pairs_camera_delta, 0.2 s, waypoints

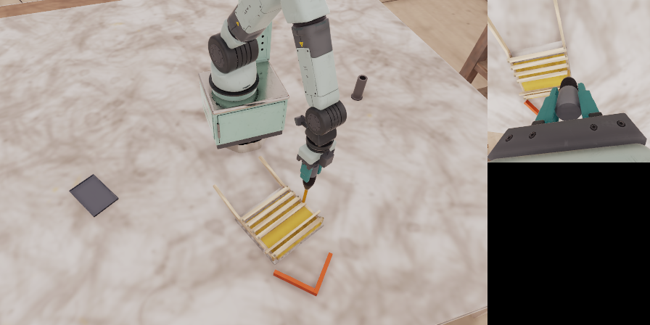R 191 28 1024, -1 62 79, 78 -49 39, 36. Camera 1010, 0 -62 -78

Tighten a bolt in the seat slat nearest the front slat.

position x=-3 y=-1 z=-4 rotation rx=+0.2 ry=+0.4 rz=-0.3 grip=-36
